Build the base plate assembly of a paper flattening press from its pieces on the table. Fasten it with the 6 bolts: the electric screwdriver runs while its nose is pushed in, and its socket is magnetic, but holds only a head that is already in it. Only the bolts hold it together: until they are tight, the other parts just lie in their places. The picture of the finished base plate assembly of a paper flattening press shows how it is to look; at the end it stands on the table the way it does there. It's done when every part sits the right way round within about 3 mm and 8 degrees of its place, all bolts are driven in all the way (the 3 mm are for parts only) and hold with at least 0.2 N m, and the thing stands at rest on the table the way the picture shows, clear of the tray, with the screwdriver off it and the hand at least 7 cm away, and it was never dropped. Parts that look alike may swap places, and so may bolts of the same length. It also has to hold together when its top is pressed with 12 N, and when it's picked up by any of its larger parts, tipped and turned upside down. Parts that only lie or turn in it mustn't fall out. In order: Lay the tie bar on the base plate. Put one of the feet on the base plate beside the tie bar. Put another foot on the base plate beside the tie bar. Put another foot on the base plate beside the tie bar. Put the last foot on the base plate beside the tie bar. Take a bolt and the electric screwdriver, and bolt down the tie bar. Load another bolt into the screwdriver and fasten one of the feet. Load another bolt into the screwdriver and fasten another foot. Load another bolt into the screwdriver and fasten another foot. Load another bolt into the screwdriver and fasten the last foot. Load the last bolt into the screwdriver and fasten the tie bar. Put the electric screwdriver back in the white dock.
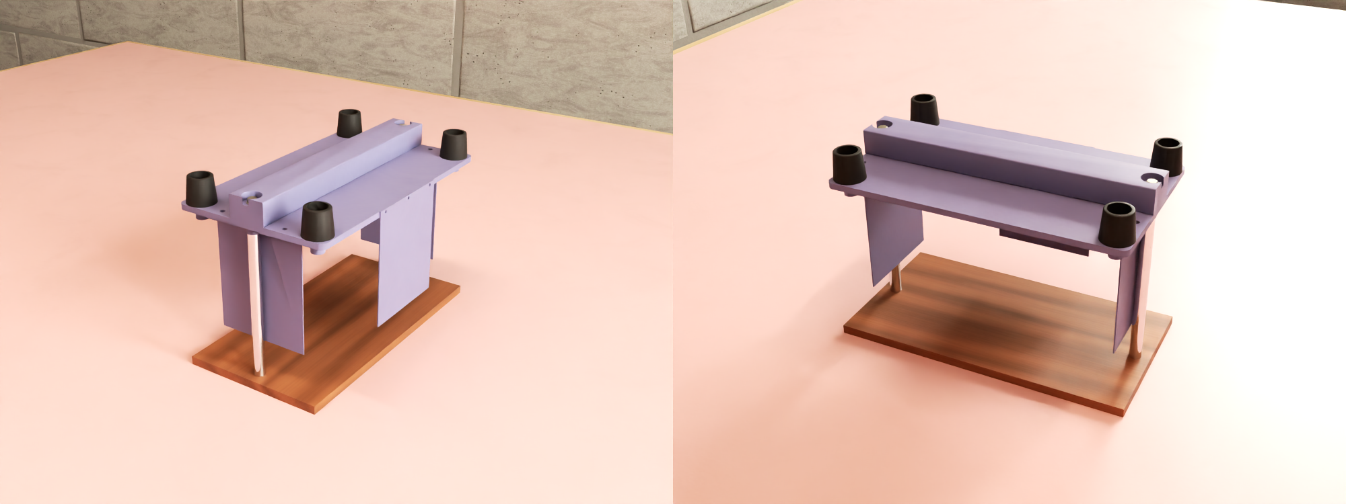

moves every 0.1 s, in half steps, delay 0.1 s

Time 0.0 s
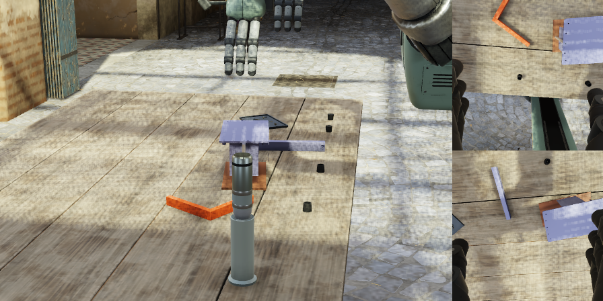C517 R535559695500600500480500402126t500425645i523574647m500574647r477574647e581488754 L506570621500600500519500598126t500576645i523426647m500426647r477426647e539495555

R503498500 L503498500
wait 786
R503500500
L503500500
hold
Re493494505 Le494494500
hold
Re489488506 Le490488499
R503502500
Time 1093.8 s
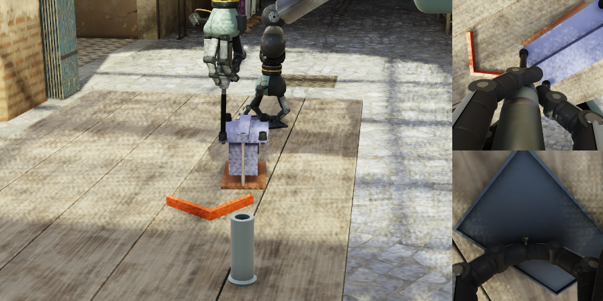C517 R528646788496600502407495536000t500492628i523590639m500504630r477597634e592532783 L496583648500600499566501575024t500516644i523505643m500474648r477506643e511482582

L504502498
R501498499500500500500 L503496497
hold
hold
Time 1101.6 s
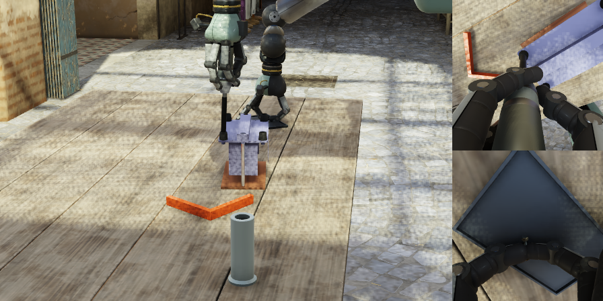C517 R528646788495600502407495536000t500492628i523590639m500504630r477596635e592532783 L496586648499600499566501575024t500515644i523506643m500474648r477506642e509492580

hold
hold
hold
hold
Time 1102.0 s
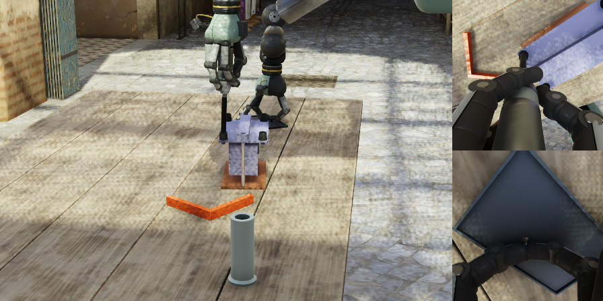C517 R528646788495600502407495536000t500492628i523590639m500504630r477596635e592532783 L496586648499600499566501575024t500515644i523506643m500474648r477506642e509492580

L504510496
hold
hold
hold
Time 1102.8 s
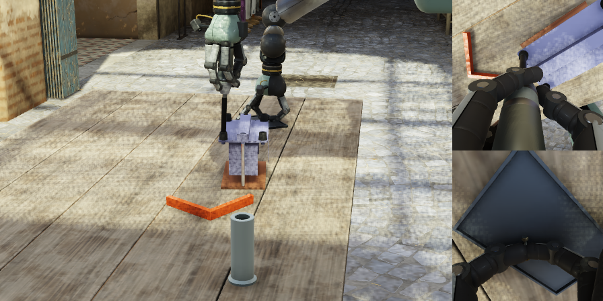C517 R528645788496600502407495536000t500492628i523590639m500504630r477596635e592532783 L496586648499600499566501575024t500515644i523506643m500474648r477506642e509493580

R498476493499500501500
R499466486497502506500
R499464469491506516500 L504508496
R498464449484508526500
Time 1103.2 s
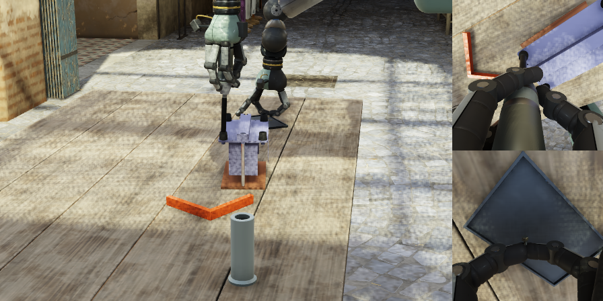C517 R527639785490599499408491538000t500492628i523590639m500504630r477595636e598529786 L496586648499600499566501575024t500515644i523506643m500474648r477506642e509493580

R496466434480510533500 L504508496
R491468421477510539500
R488468413473510543500
R487468409468512546500t500504498i500504497m500495496r500498501 L503510494
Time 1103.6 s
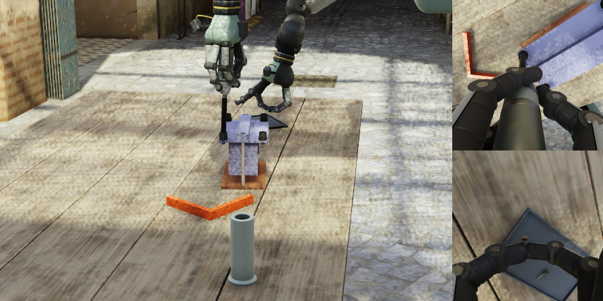C517 R525632769463592485416474548000t500492628i523590639m500504630r477595636e613524790 L496586648499600499565501576024t500515644i523506643m500474648r477506642e509493580

R485464407466512545500i500503498m500494496r500497502
R485462407466510545500t500505498i500502499m500493496r500496503
R484464409466510545500i500501500m500492495r500493504
R485468413466508542500t500505497i500499501r500494504
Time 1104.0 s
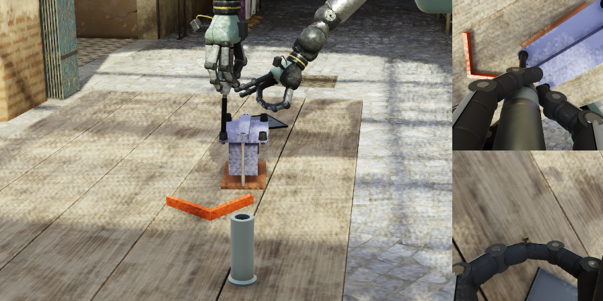C517 R521624749434569470432462562000t500492629i523591639m500504631r477590639e622524790 L496586648499600499566501575024t500515644i523506643m500474648r477506642e509493580

R485470413466506542500e501540487
R487472411465506541500r500495502
R488474418466506539500i500499500r500497502
R490478428472506534500r500497501
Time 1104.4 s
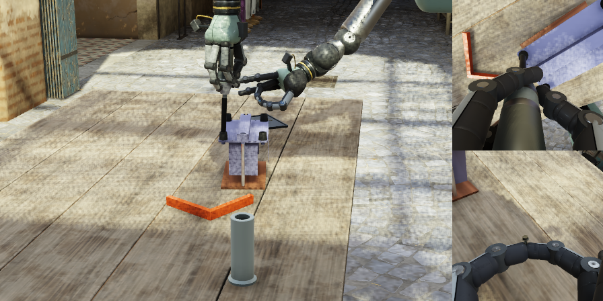C517 R517617730417538459446462575000t500492629i523589640m500504631r477584643e622534787 L496586648499600499566501575024t500515644i523506643m500474648r477506642e509493580

R492482447480504525500i500498501r500496502
R493486463486502517500i500495503r500498501
R495492482493500510500i500494503r500497501
hold
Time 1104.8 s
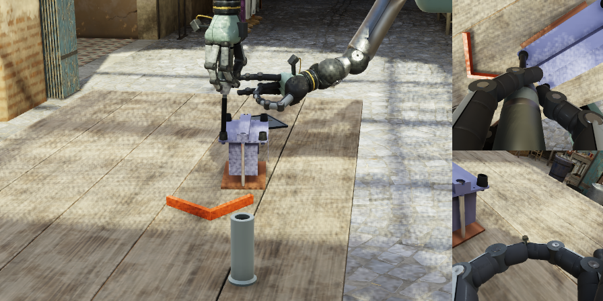C517 R515614723412522458452463580000t500492629i523584642m500504631r477581644e621542783 L496586648499600499566501575024t500515644i523506643m500474648r477506642e509493581

Ri500497502
Ri500496502r500498501
hold
Ri500499500
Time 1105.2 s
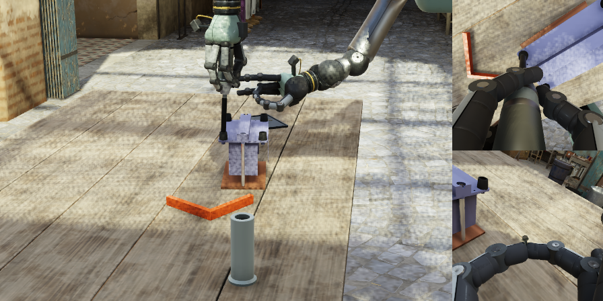C517 R515614723412522457452463580000t500492629i523580645m500504631r477578645e621542783 L496586648499600499566501575024t500515644i523506643m500474648r477506642e509493581

Ri500499500
Ri500499500
hold
hold
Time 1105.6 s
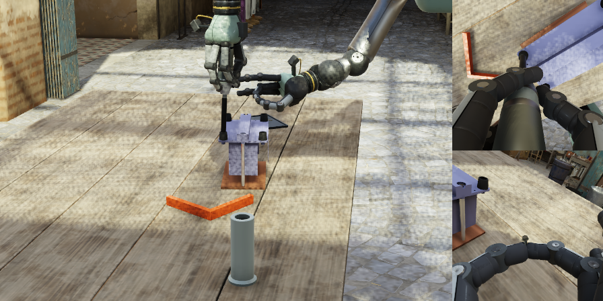C517 R515614722412522457452463580000t500492629i523578645m500504631r477577645e621542783 L496586648499600499566501575024t500515644i523506643m500474648r477506642e509493581

hold
L503506494
L503502494e500490506
R503498497 L503498497
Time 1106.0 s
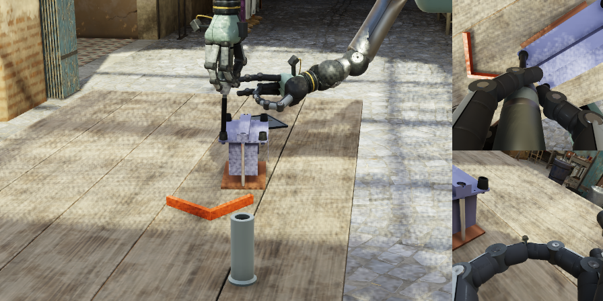C517 R515614722412522457452463580000t500492629i523578645m500504631r477577645e621542783 L496586648499600499566501575024t500516644i523506643m500474648r477506642e509492581

R503498497 L503498497e500484508
L501500496e503482508
L501498496
Le502486507
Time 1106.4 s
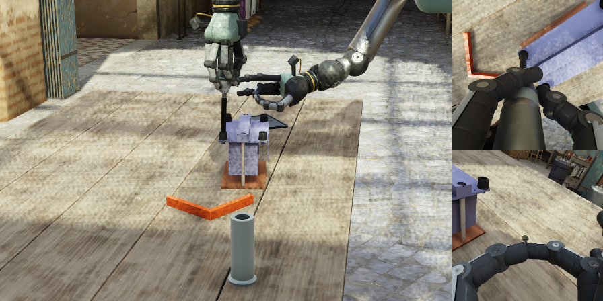C517 R516615722412522457452464580000t500492629i523578645m500504631r477577645e621543783 L496585648499600499566501575024t500516644i523506643m500474648r477506642e510488582

L501498496
L503498497e500484508
L503496497e503482508
hold
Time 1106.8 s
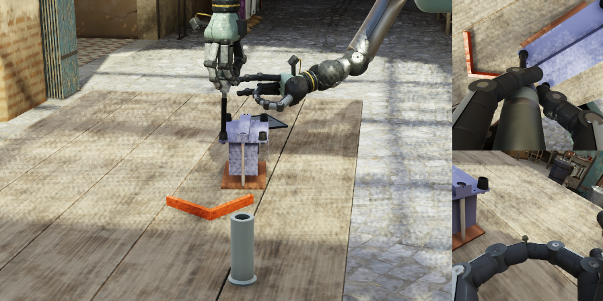C517 R515614722412522457452463580000t500492629i523578645m500504631r477577645e621542783 L496585648500600499566501575024t500516644i523506643m500474648r477506642e510484583

L503494497e503484508
L503492497
L503490497
L504488496t500483493r500501500
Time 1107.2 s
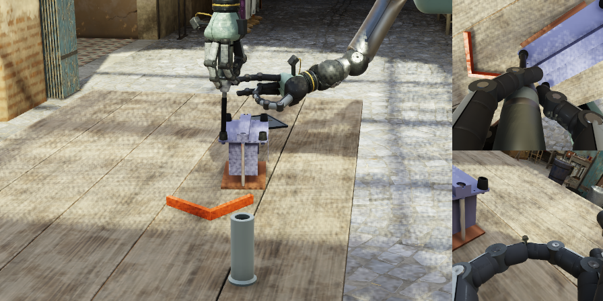C517 R515614722412522457452463580000t500492629i523578645m500504631r477577645e621542783 L496584648500600499566501575024t500516644i523506643m500474648r477506642e511482583

L504486496
L504486498
L504488498m500528489r500502499
L508490500i500501500
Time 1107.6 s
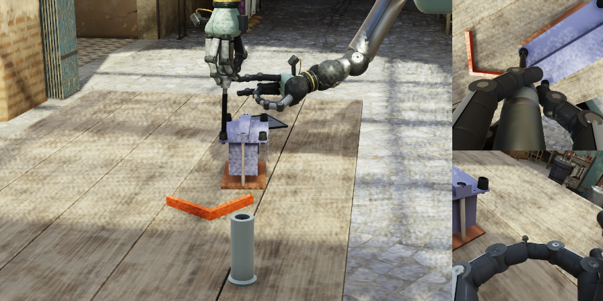C517 R515614722412522457452463580000t500492629i523578645m500504631r477577645e621542783 L496582648499600499566501575024t500516644i523506643m500474648r477506643e511481583

L511490500
L511492500
hold
hold
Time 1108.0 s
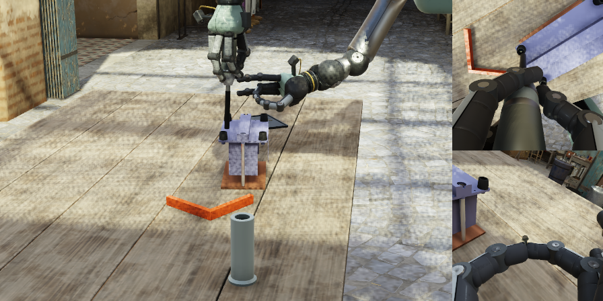C517 R515614722412522457452463580000t500492629i523578645m500504631r477577645e621542783 L498581648500600499566501575024t500516644i523506643m500474648r477506643e511480583

hold
hold
hold
hold
hold
hold
hold
hold
hold
hold
Li500502499
hold
hold
Lt500482492
hold
hold
hold
hold
hold
hold
hold
hold
hold
hold
hold
hold
hold
hold
hold
hold
hold
Lm500527490
hold
hold
hold
hold
hold
hold
hold
hold
hold
hold
hold
hold
hold
hold
hold
hold
hold
hold
hold
hold
hold
hold
hold
hold
hold
hold
hold
hold
hold
hold
hold
hold
hold
hold
hold
hold
hold
hold
hold
hold
hold
hold
hold
hold
hold
hold
hold
hold
hold
hold
hold
hold
hold
hold
hold
hold
hold
hold
hold
hold
hold
hold
hold
hold
hold
hold
hold
hold
hold
hold
hold
hold
hold
hold
hold
hold
hold
hold
hold
hold
hold
hold
hold
Li500503498
hold
Li500502499
hold
hold
hold
hold
hold
hold
hold
hold
hold
hold
hold
hold
hold
Lr500502499
hold
hold
hold
hold
hold
hold
hold
hold
hold
hold
hold
hold
hold
hold
hold
hold
hold
hold
hold
hold
hold
hold
hold
hold
hold
hold
hold
hold
hold
hold
hold
hold
hold
hold
hold
hold
hold
hold
hold
hold
hold
hold
hold
hold
hold
hold
hold
hold
hold
hold
hold
hold
hold
hold
Lr500503498
hold
Lm500526491
Lt500482491r500502499
hold
hold
hold
hold
hold
hold
hold
hold
hold
hold
hold
hold
hold
hold
hold
Lr500501500
hold
Lr500502499
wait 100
Lt500482492
hold
hold
hold
hold
hold
hold
hold
hold
hold
hold
hold
hold
hold
hold
hold
hold
hold
hold
hold
hold
hold
hold
hold
hold
hold
hold
hold
hold
hold
hold
hold
hold
L501492499
L501488501
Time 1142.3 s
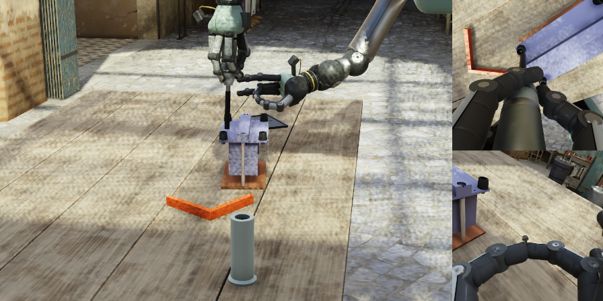C517 R515614722412522457452463580000t500492629i523578645m500504631r477577645e621543783 L498581648500600499566501575024t500515644i523506643m500474648r477506643e511480583

L506486514504502501500
L514486529508506500500
L525488553514508499500
L532490574518512501500
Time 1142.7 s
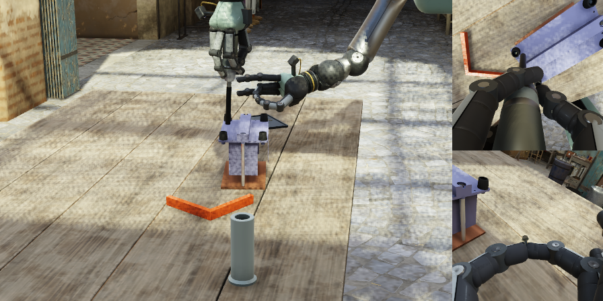C517 R515614722412522457452463580000t500492629i523578645m500504631r477577645e621543783 L500579653500600503568498574024t500515644i523506643m500474648r477506643e511480584

L535494579518514501500
L533496579520512502500
L531498578521512501500
L533498577521512501500
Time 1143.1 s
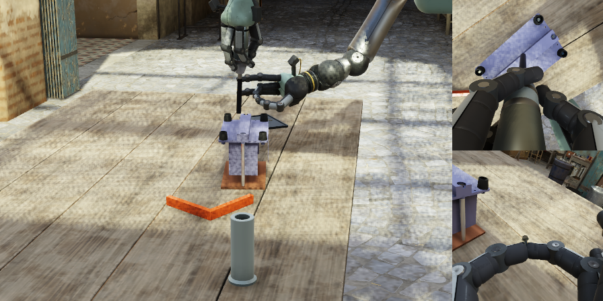C517 R515614723412522457452464580000t500492629i523578645m500504631r477577645e621543783 L506578672500598517574488566024t500515644i523506643m500474648r477506643e510483590

L533496577521512503500e497512530
L537494578521512503500
L538494582521514503500
L537496584520512505500
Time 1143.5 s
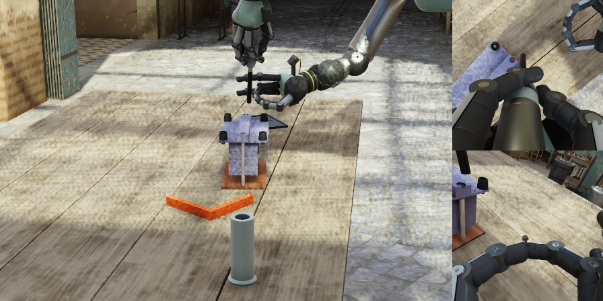C517 R515614722412522457452463580000t500492629i523578645m500504631r477577645e621542782 L514578690501595532580480556024t500515644i523506643m500474648r477506643e510487597

L528498570517510505500
L520502546511506502500
L509506522507504501500
L502506507
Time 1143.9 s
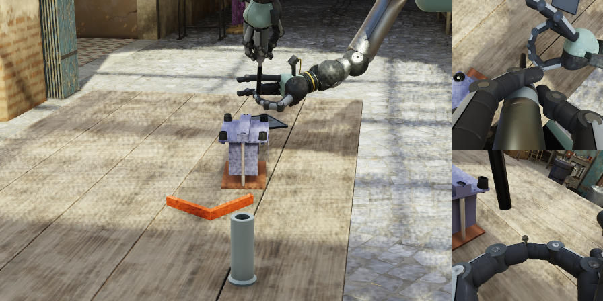C517 R515614723412522457452464580000t500492629i523578645m500504631r477577645e621542782 L519579704501591542584477548024t500515644i523506643m500474648r477506643e510490603

L499504499
hold
hold
hold
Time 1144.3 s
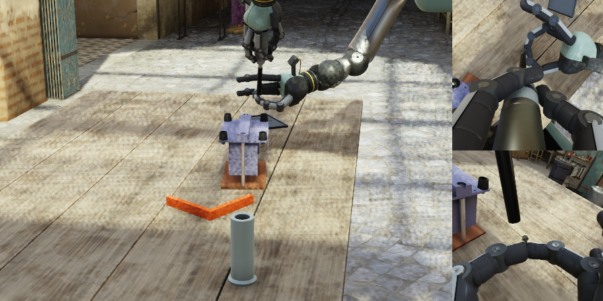C517 R515614722412522457452463580000t500492629i523578645m500504631r477577645e621542782 L519580705501591542585477548024t500515644i523506643m500474648r477506643e510491603

L503496497
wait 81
R503498494
R505496488500502500500
R505492486
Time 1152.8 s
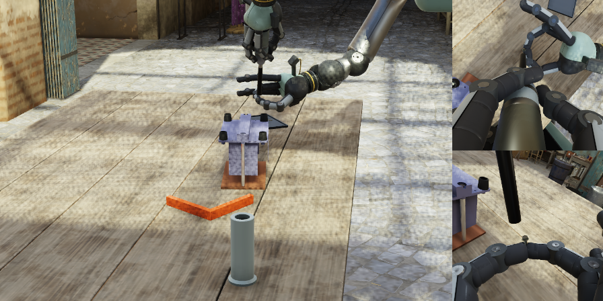C517 R516614722412522458453464580000t500492629i523578645m500504631r477577645e621543782 L519580705501591542585477548024t500515644i523506643m500474648r477506643e510491603

R505490486500502503500
R505488488
R504488490500502500500
R501490493
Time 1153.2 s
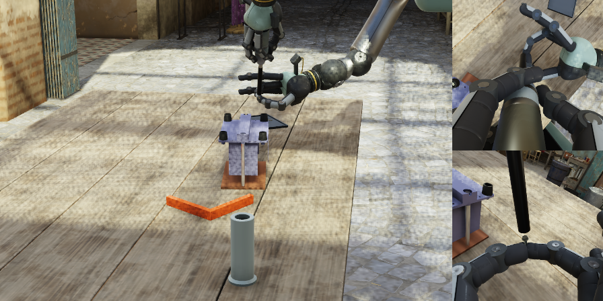C517 R516612719411521459454463581000t500492629i523578645m500504631r477577645e622543782 L519580704501591542585477548024t500515644i523506643m500474648r477506643e510491603

R501494496
R501496496
hold
hold
hold
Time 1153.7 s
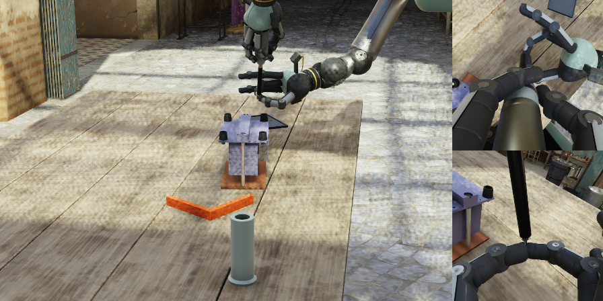C517 R516612719411521459454463581000t500492629i523578645m500504631r477577645e622542782 L519580704501591542585477548024t500515644i523506643m500474648r477506643e510491603

hold
hold
hold
hold
hold
hold
hold
hold
hold
hold
hold
hold
Lt500482491
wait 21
R501496499
hold
R501496499
R503494497
hold
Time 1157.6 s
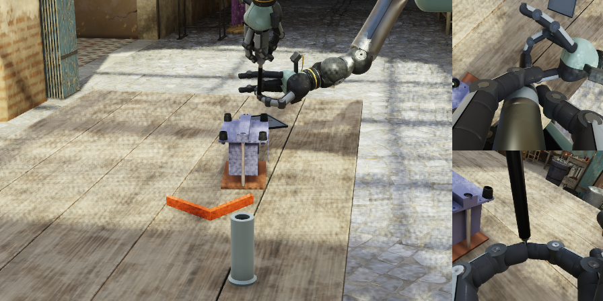C517 R516611719411521459454463581000t500492629i523578645m500504631r477577645e622542783 L519580704501591542585477548024t500515644i523506643m500474648r477506643e510491603

R501496499500498500500
R501496499t500503498i500502499m500495497r500503499
R501496499500498500500i500506497r500506497
R501498496i500507496r500507496
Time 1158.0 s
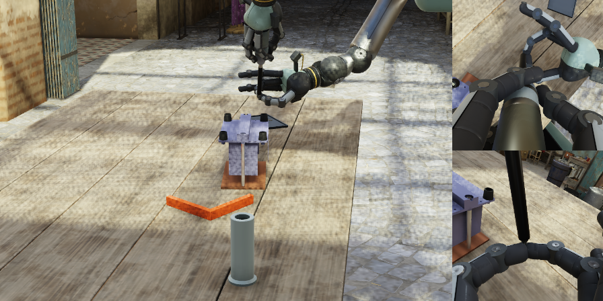C517 R516611719412521458453464580000t500492629i523580644m500504631r477580644e622542783 L519580704501591542585477548024t500515644i523506643m500474648r477506643e510491603

R501498496501498499500i500507497r500507496
R503500497i500505497
R504500498i500503498r500504498
Ri500502499
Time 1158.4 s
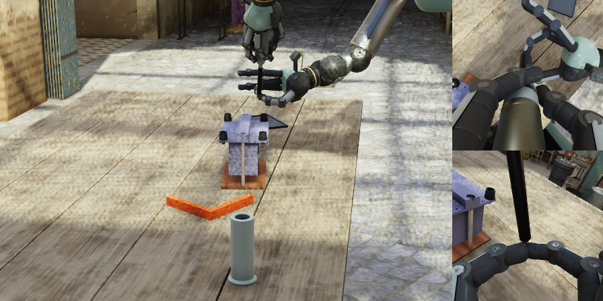C517 R516611719412522457452464580000t500492629i523587640m500504631r477587641e622541783 L519580704501591542585477548024t500515644i523506643m500474648r477506643e510491603

R503498497
hold
R501496499500498500500
R500496500
R499496501
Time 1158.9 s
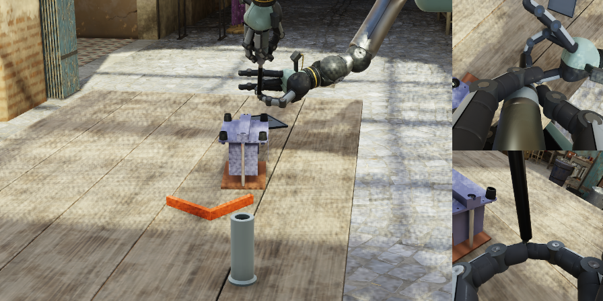C517 R516611719413522457451464579000t500492629i523589640m500504631r477588640e622541783 L519580704501591542585477548024t500515644i523506643m500474648r477506643e510491603

R499496499500498500500
R501496496
R503498497500498497500
R503496497
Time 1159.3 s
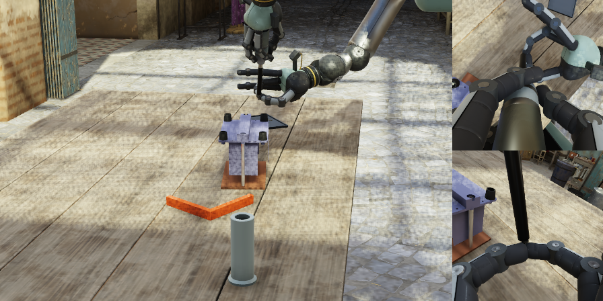C517 R516611719413522456450464579000t500492629i523589640m500504631r477588640e622540784 L519580704501591542585477548024t500515644i523506643m500474648r477506643e510491603

R501496496
R501496496
hold
hold
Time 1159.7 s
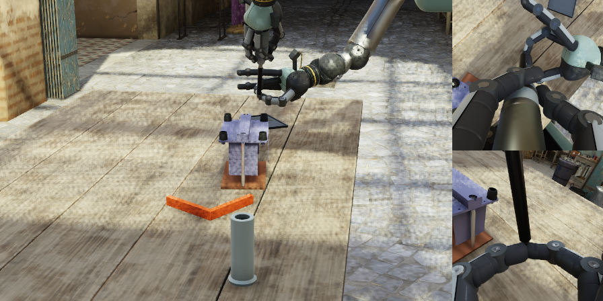C517 R516610719414523455450465579000t500492629i523589640m500504631r477588640e622540784 L519580704501591542585477548024t500515644i523506643m500474648r477506643e510491603

hold
hold
hold
hold
hold
hold
hold
hold
Lt500482492
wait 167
R501500499i500499501r500499500
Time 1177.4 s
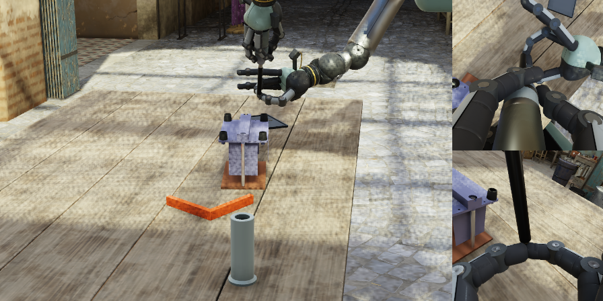C517 R516610719414523455450465579000t500492629i523589640m500504631r477588640e622540784 L519580704501590543585476548024t500515644i523506643m500474648r477506643e510491603

R503502500i500498501r500497501
R503502500r500497502
R503504500m500496497r500498501
R501506501t500502499i500499500m500496498r500500501
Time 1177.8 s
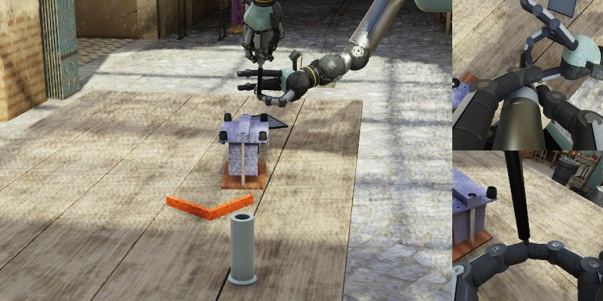C517 R516611719414523455450465579000t500492629i523586641m500504631r477586641e622540784 L519580704501591542585477548024t500515644i523506643m500474648r477506643e510491603

R500506503i500500499r500501499
R500508506i500501499r500502499
R499510510i500503499r500502498
R498508511i500503499r500503498
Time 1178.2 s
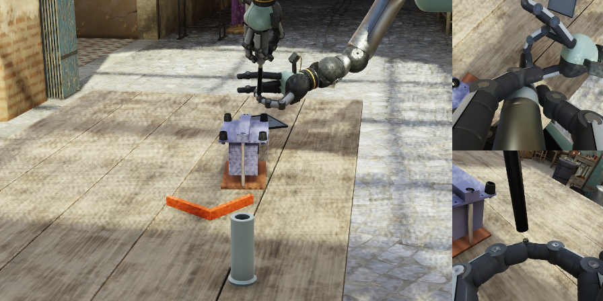C517 R516614721414523455450465579000t500492629i523587640m500504631r477587640e621541783 L519580704501591542585477548024t500515644i523506643m500474648r477506643e510491603

R499504510
Ri500501499m500497498r500502499e492500503
hold
hold
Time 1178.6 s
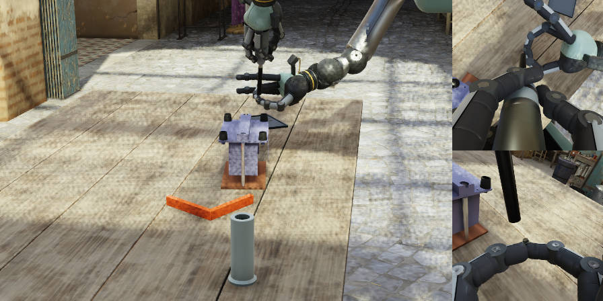C517 R516614722414523455450465579000t500492629i523589639m500504631r477590639e621541784 L519580705501591542585477548024t500515644i523506643m500474648r477506643e510491603

Rr500501500
R501498499
Ri500501500
Rr500501499
Rr500502498
hold
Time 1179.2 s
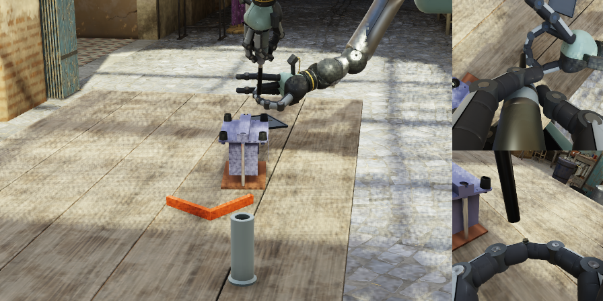C517 R516614722414523455450465579000t500492629i523591638m500504631r477591638e621541784 L519580704501591542585477548024t500515644i523506643m500474648r477506643e510491603

Ri500501499r500499500
hold
hold
Ri500499500
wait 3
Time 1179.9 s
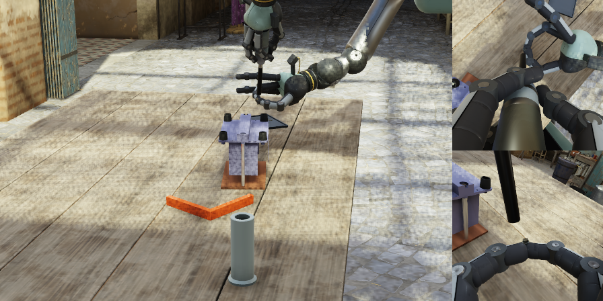C517 R516614722414523455450465579000t500492629i523591638m500504631r477590638e621541784 L519580704501591542585477548024t500515644i523506643m500474648r477506643e510491603

Ri500501500
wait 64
R501498496500502503500t500503498m500495497
R504496490500504503500i500499501r500499501
R507494487500508503500i500498501
R505490486500508503500i500499500
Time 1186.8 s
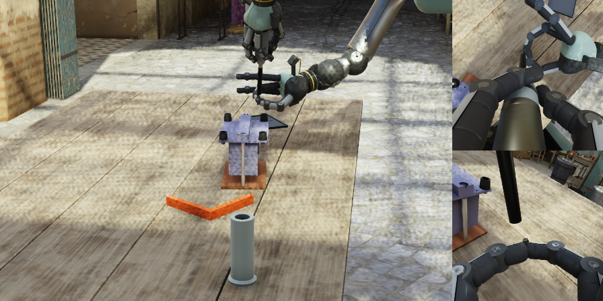C517 R516614722412522457452464580000t500492629i523591638m500504631r477590638e621542783 L519580705501591542585477548024t500515644i523506643m500474648r477506643e510491603

R505488486500506503500r500499501
R504488487500504503500i500499500
R501490490
R501490493
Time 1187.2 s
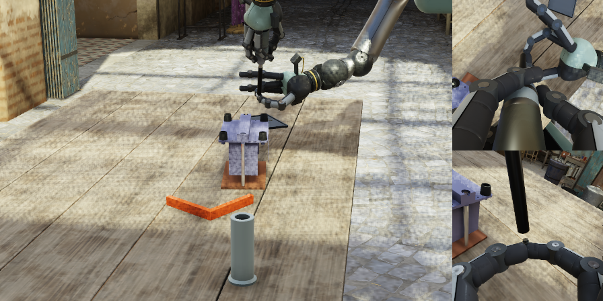C517 R516612719410520461456463582000t500492629i523589639m500504631r477589639e622543782 L519580704501591542585477548024t500515644i523506643m500474648r477506643e510491603

R503490494
hold
hold
hold
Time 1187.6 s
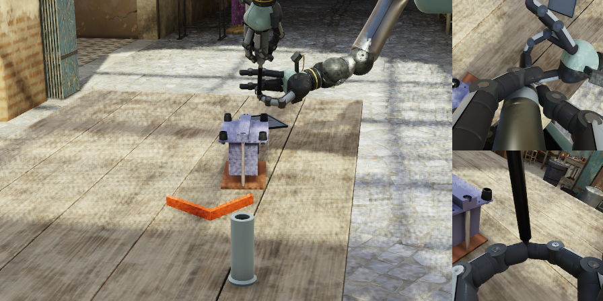C517 R516611719410520461456463582000t500492629i523588639m500504631r477589640e622543783 L519580704501591542585477548024t500515644i523506643m500474648r477506643e510491603

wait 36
R501496499
R501494499
hold
hold
R501496499
